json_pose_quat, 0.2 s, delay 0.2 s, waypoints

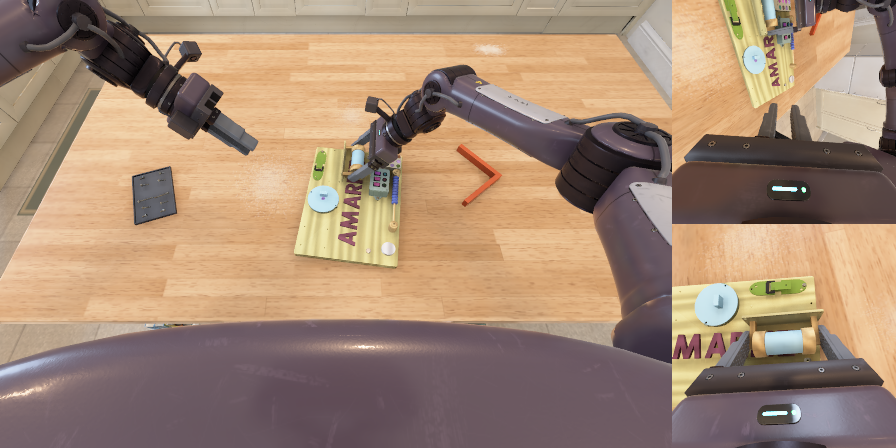R 613 -49 35, 4 63 -78, 100 -10 -2, 93. L 487 156 230, -19 -73 -66, -29 -60 74, 18. Base. Head 0 62. Camera 121 1 631, 46 0 -89, 0 -100 0
{"right": {"position": [0.613, -0.049, 0.035], "rotation": [0.232, -0.701, -0.631, -0.239], "gripper": 0.093}, "left": {"position": [0.487, 0.156, 0.230], "rotation": [0.411, 0.894, -0.175, -0.024], "gripper": 0.018}, "base": [0.000, 0.000, 0.000], "head": [-0.001, 1.082]}

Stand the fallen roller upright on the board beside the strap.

{"right": {"position": [0.613, -0.048, 0.046], "rotation": [0.230, -0.702, -0.629, -0.242], "gripper": 0.083}, "left": {"rotation": [0.408, 0.895, -0.175, -0.023]}, "base": [0.000, 0.001, 0.000], "head": [0.000, 1.080]}
